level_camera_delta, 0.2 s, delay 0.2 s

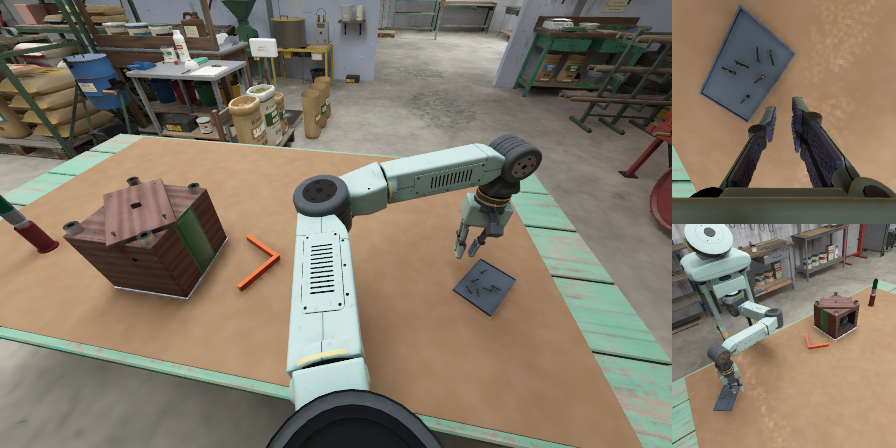R 325 477 420, -1 100 -3, -98 0 20, 20. Base. Head 10 43. Camera 556, 0 68 73, 100 0 0

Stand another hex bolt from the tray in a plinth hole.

R548521489503570498500 E500500
